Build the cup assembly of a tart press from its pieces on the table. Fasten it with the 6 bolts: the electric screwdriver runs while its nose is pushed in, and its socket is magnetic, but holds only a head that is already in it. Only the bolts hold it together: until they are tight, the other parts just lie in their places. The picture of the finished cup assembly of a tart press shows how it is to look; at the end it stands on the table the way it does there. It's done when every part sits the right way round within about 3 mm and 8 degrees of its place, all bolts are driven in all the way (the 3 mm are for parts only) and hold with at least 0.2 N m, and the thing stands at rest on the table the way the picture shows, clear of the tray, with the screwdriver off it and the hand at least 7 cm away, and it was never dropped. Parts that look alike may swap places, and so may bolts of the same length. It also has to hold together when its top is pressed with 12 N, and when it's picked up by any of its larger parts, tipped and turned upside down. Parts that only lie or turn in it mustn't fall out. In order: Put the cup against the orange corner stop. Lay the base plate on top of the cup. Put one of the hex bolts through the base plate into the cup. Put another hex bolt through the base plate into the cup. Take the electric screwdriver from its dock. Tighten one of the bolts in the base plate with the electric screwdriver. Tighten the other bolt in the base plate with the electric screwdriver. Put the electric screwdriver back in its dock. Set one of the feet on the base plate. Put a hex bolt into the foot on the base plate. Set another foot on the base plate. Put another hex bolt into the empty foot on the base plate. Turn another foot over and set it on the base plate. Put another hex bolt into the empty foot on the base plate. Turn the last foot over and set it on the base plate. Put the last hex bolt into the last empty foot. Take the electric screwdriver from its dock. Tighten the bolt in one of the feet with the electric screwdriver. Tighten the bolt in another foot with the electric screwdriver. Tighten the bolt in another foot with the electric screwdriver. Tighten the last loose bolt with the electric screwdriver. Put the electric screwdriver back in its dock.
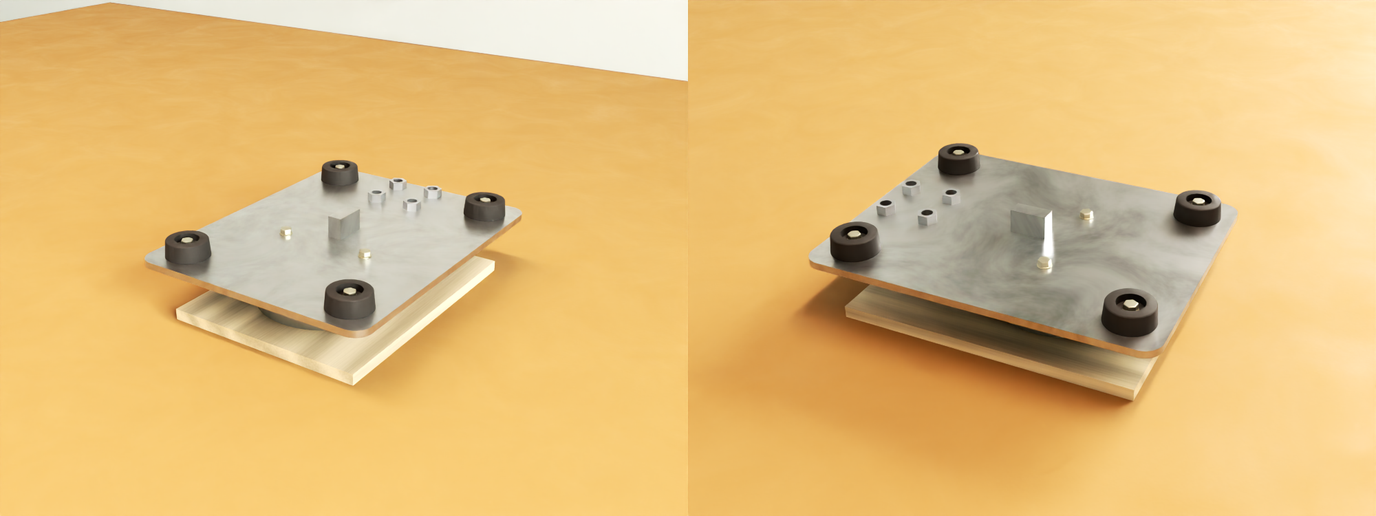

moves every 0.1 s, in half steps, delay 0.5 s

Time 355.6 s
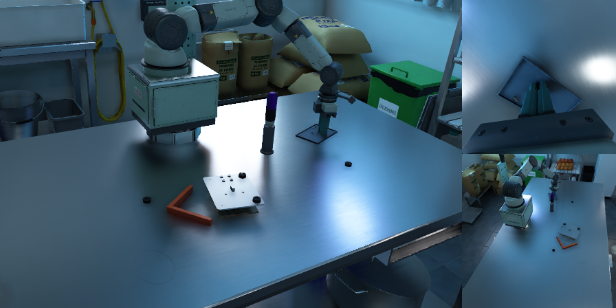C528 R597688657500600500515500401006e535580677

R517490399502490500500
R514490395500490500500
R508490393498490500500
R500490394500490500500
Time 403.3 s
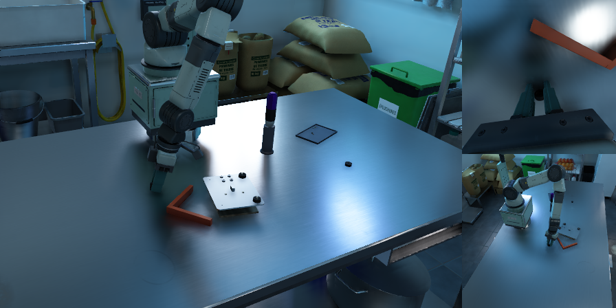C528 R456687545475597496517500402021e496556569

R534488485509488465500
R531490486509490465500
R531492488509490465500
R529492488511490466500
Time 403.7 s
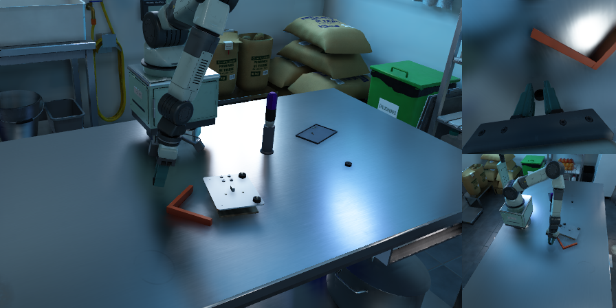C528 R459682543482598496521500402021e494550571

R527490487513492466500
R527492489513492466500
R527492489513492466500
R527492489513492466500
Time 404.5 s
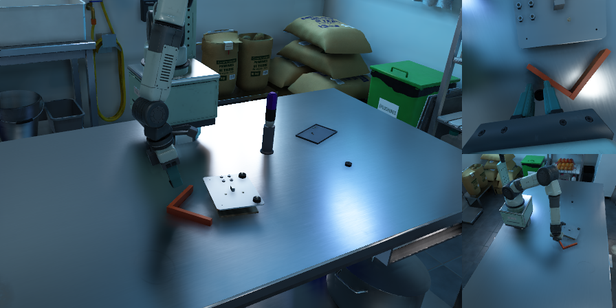C528 R473678537531594512536500407021e468548562

R527492487517492467500
R527494487517492469500
R529494488517492469500
R529492488519490469500
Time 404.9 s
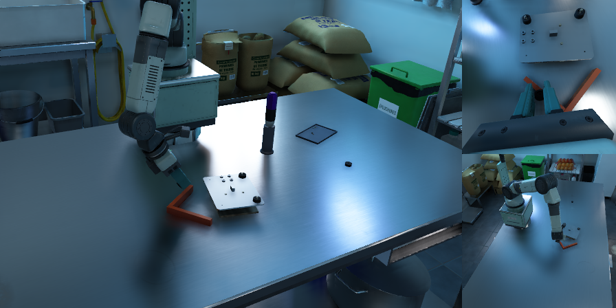C528 R479676535552582525542500409021e459556557

R531490488519490469500
R533490487519492469500
R536490485518490471500
R536490485518488473500
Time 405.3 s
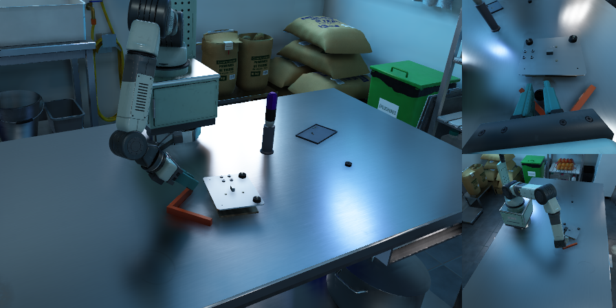C528 R484674532568563537548500412021e453567552

R531492488517490477500
R527496489514492482500
R518502493
R509508498503500496500
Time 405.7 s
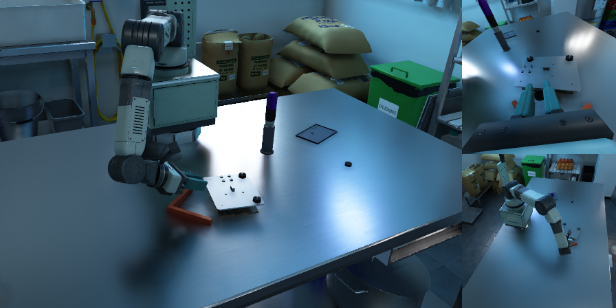C528 R491672529577540550555500416021e449583549

R504510499
R502508500
hold
hold
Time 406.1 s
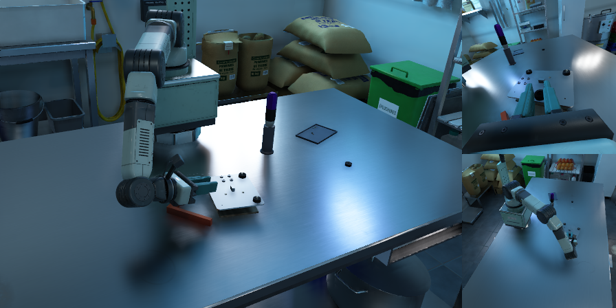C528 R498670526577520560561500421021e451601548

hold
hold
hold
hold
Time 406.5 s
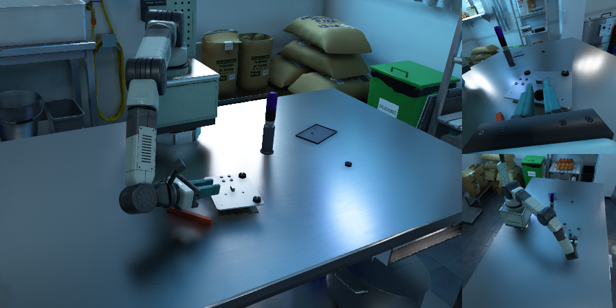C528 R499672526578518560561500421021e451604548

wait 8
R500500498
R503500495
R511502486
R524504472
R530506463
R525510466
R517514477
R510512490
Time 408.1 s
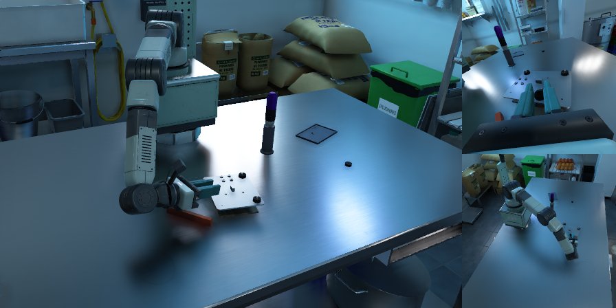C528 R499672525578518560561500421021e451605549

R502508498
hold
hold
hold
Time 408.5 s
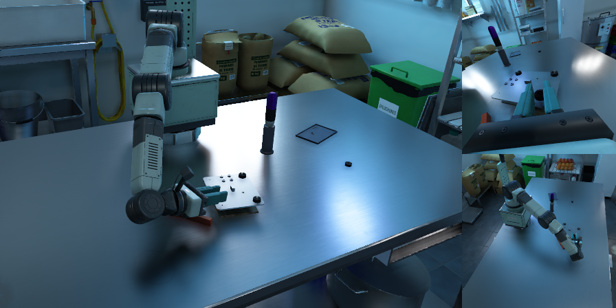C528 R505673518577518561562500421021e455618551

hold
hold
hold
hold
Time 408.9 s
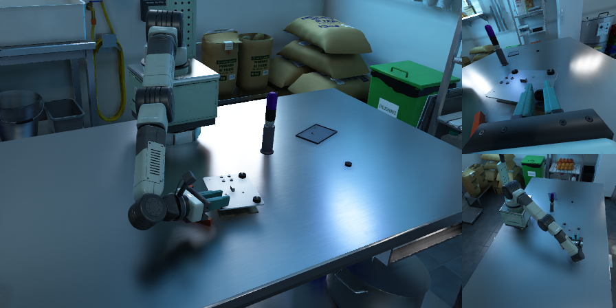C528 R506675517578518560561500421021e456626554

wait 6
R500504500
R500506502e505542517
R499508504
R499506504e502520509
hold
R500500500500500500500e500498498
R500502500
hold
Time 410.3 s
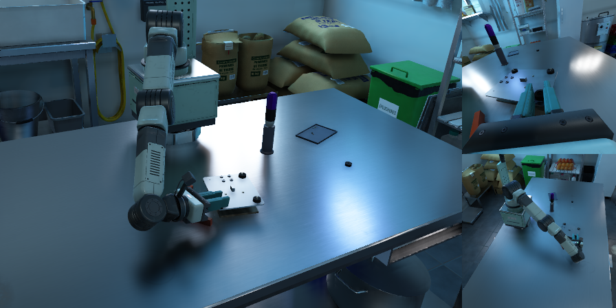C528 R506676517578518561562500421021e456630555

hold
hold
hold
hold
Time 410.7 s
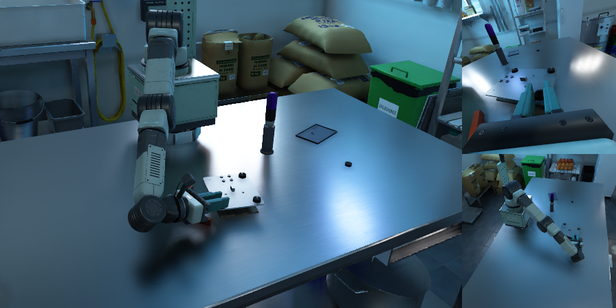C528 R506676518578517561562500421021e456632556

hold
hold
hold
hold
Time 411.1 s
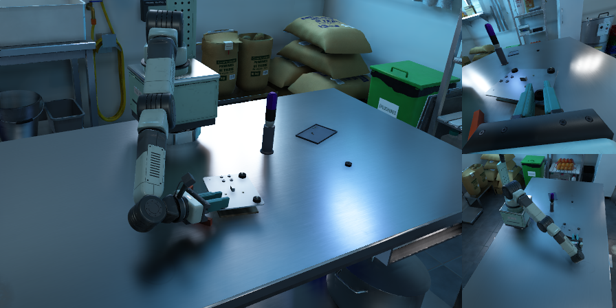C528 R506676518578517561561500421021e456632556

hold
hold
hold
hold
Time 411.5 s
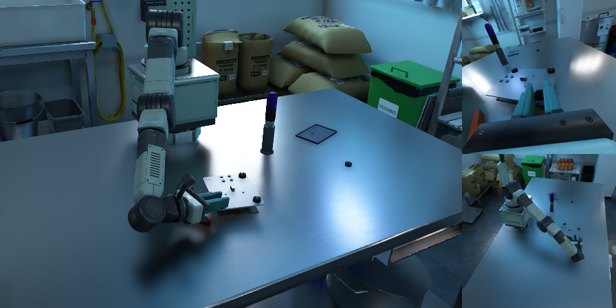C528 R506676518578517561561500421021e456632556

hold
hold
hold
hold
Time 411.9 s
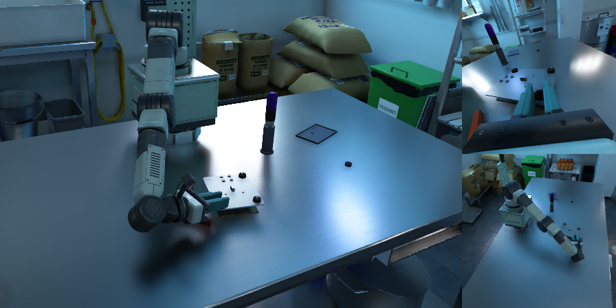C528 R506676518578517561561500421021e456632556

hold
hold
hold
hold
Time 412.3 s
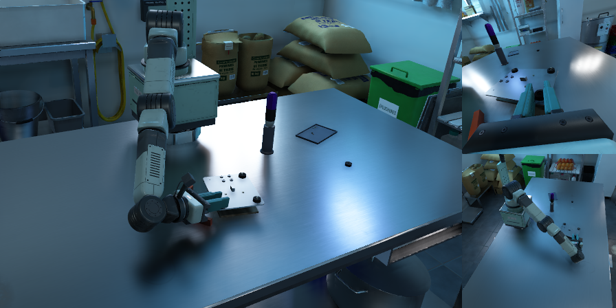C528 R506676518578517561561500421021e456632556

hold
hold
hold
hold
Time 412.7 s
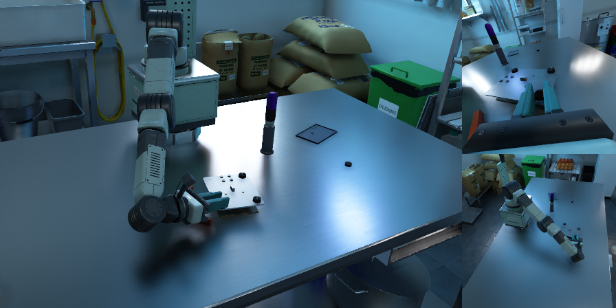C528 R506676518578517561561500421021e456632556

hold
hold
hold
hold
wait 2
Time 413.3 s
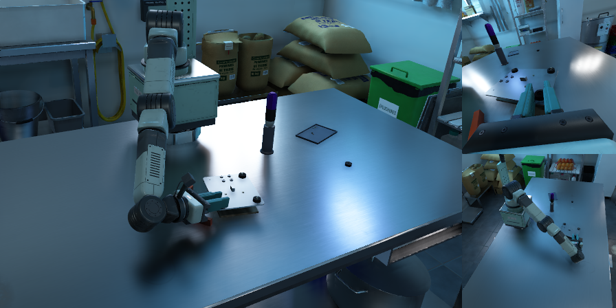C528 R506676518578517561561500421021e456632556

hold
hold
hold
hold
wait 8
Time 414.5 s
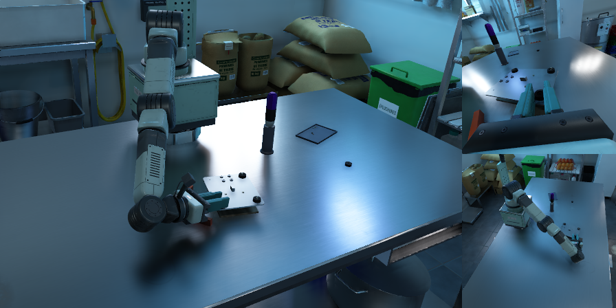C528 R506676518578517561561500421021e456632556

hold
hold
hold
hold
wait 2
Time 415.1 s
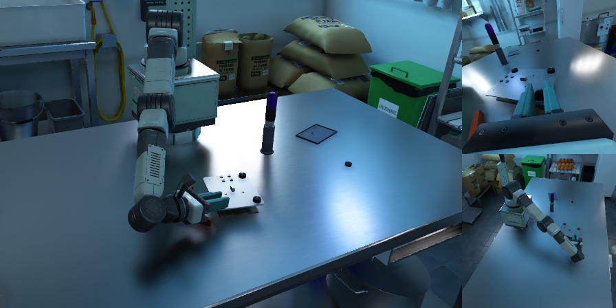C528 R506676518578517561561500421021e456632556

hold
hold
hold
hold
hold
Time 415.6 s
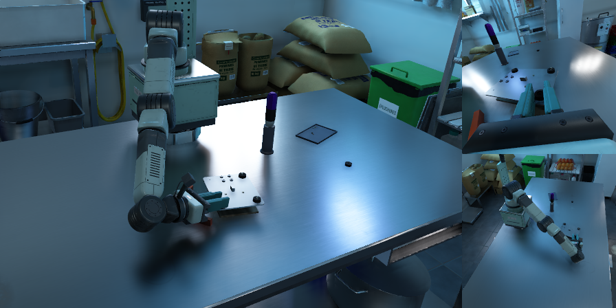C528 R506676518578517561561500421021e456632556

hold
hold
hold
hold
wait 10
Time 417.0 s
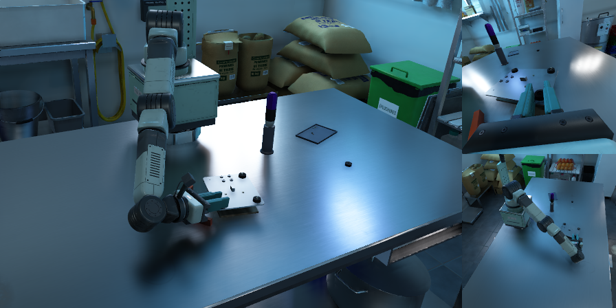C528 R506676518578517561561500421021e456632556

hold
hold
hold
hold
hold
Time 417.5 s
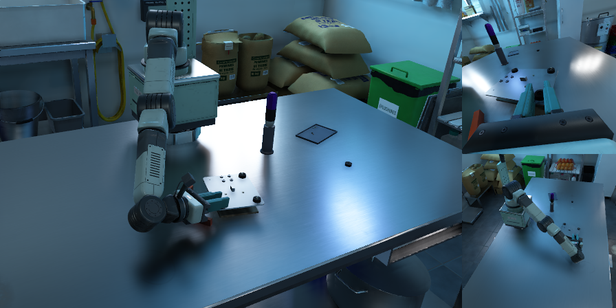C528 R506676518578517561561500421021e456632556

hold
hold
hold
hold
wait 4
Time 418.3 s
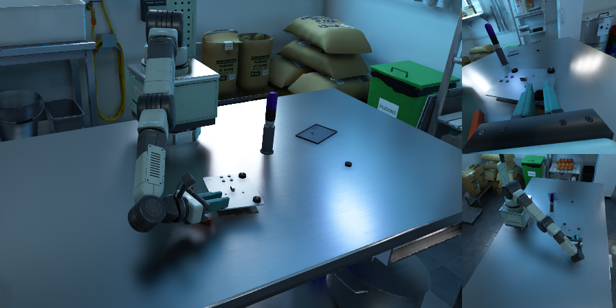C528 R506676518578517561561500421021e456632556

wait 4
R500502502500500502515
R500504502500500502513e502506502
R500502500
hold
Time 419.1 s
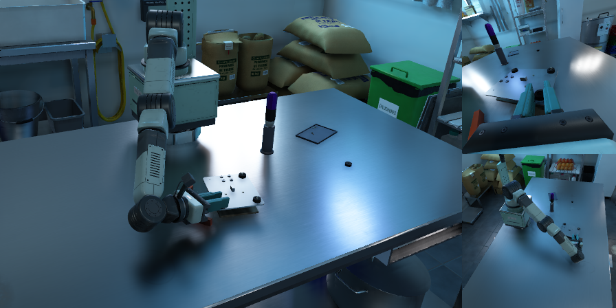C528 R506676518578517561561500421021e456632556

hold
hold
hold
hold
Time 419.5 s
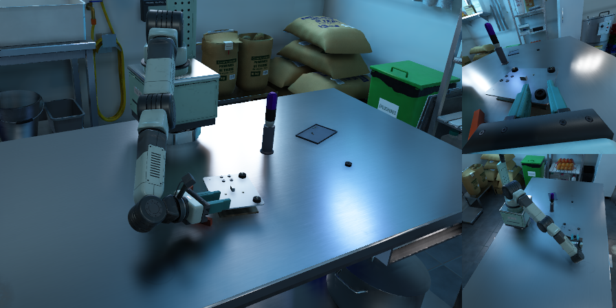C528 R506677518577518561562500421034e456632556

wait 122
R500496500e498482491
R500488500
R500478500
R500468500
R509472508498496502500
R521480519498492502500
R538490534495490505500
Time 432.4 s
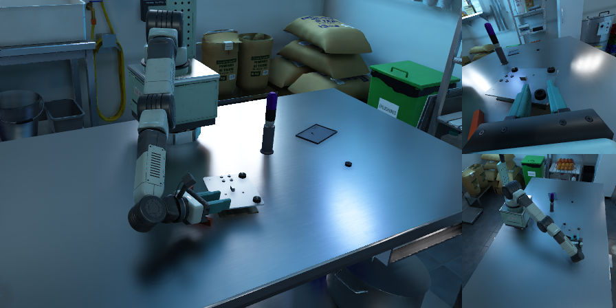C528 R506677518577518561562500421034e456631556

R557492551492484509500
R571494564489480512500
R571496570487478514500
R569496571485478515500
